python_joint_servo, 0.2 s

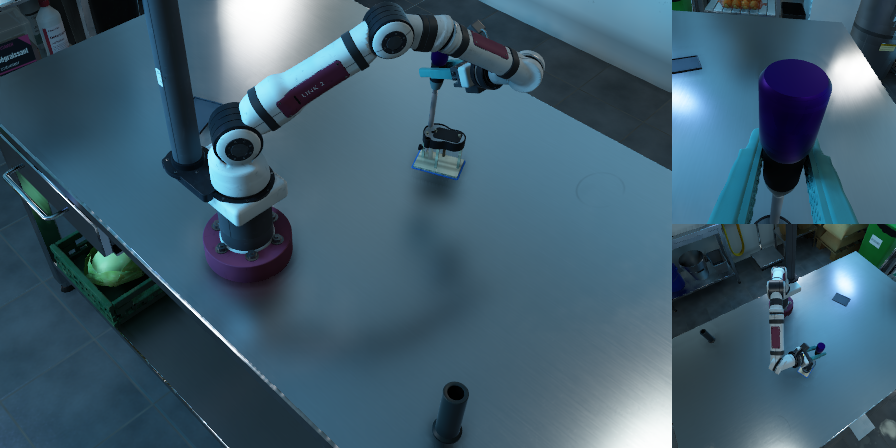R joints 31 52 69 14 118 11, 457 -46 224, 8 88 -46, 100 -9 0, 29. Camera -563 -808 1102, 48 49 -73, 72 -70 1
arm.servo_j([0.537, 0.904, 1.200, 0.242, 2.058, 0.200])
arm.gripper.move(0.029)

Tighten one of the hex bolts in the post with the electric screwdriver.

arm.servo_j([0.534, 0.902, 1.194, 0.240, 2.051, 0.207])
arm.gripper.move(0.000)
